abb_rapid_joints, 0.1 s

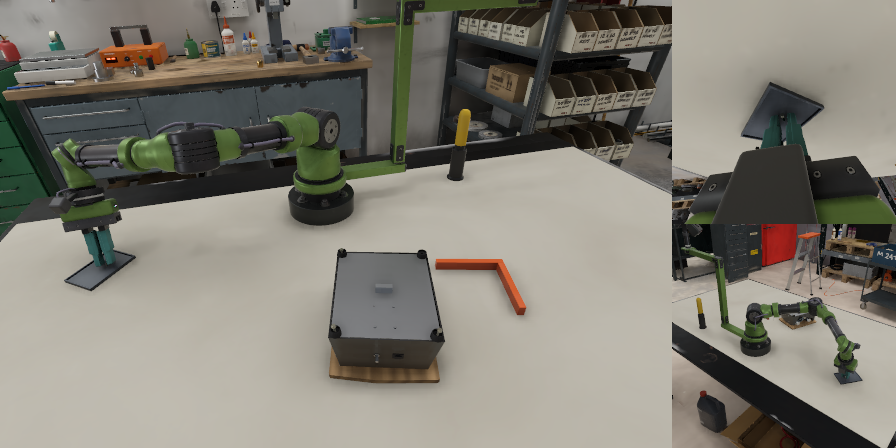R joints 47 79 -79 82 54 117 8, 106 -498 20, 37 3 -93, -9 100 0, 11. Camera 825 -128 505, -82 16 -56, 22 97 -4
MoveAbsJ [47.0,79.3,-78.7,82.1,54.5,117.4,8.0], vmax, fine, tool0;
g_MoveTo 11.2;

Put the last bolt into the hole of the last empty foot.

MoveAbsJ [48.3,76.7,-77.7,82.3,52.5,118.9,6.4], vmax, fine, tool0;
g_MoveTo 32.2;
